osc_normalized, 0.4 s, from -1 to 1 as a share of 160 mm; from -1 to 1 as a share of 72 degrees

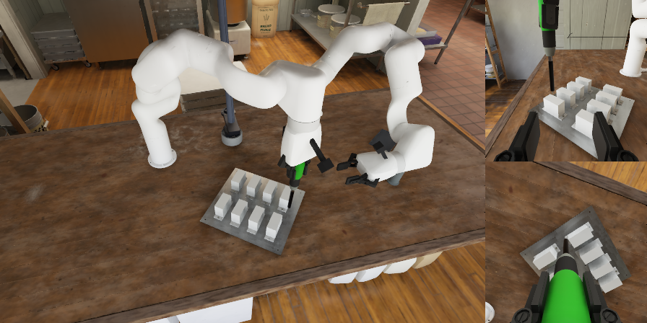R 516 92 1067, 8 2 -100, 32 -95 1, 34. L 479 299 961, 0 -100 -7, -100 0 0, 55. Camera 989 -172 1624, -68 16 -71, 22 98 0

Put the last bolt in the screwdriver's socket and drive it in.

[0.113, -0.198, 0.004, 0.000, 0.000, 0.206, 1.00, 0.001, 0.034, 0.044, -0.036, -0.001, 0.000, -0.24]
